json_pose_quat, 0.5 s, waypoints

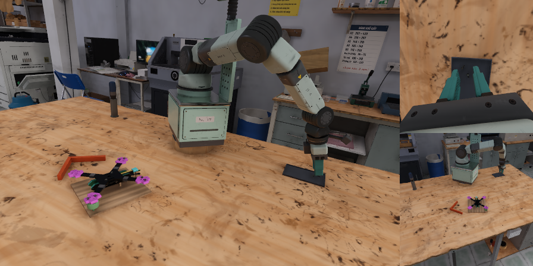R -387 358 802, -29 2 -96, 53 84 -15, 30. Camera 286 953 1220, -29 -88 -37, -96 29 7
{"arm": {"position": [-0.387, 0.358, 0.802], "rotation": [0.145, -0.283, -0.948, 0.034], "gripper": 0.030}}

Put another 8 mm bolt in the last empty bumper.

{"arm": {"position": [-0.388, 0.358, 0.801], "rotation": [0.146, -0.282, -0.948, 0.034], "gripper": 0.010}}
